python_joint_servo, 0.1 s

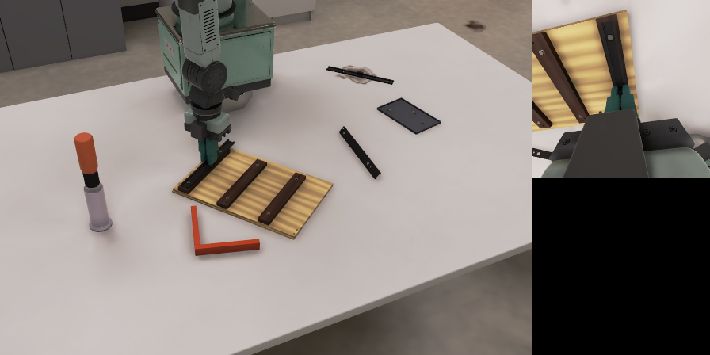R joints 23 50 3 132 50 -3 -18, 310 -142 38, 0 0 -100, -80 -60 0, 8. Camera 1382 -508 884, -70 34 -63, 42 91 2
arm.servo_j([0.402, 0.874, 0.060, 2.304, 0.875, -0.055, -0.308])
arm.gripper.move(0.008)

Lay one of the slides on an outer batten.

arm.servo_j([0.407, 0.874, 0.063, 2.306, 0.873, -0.057, -0.309])
arm.gripper.move(0.030)
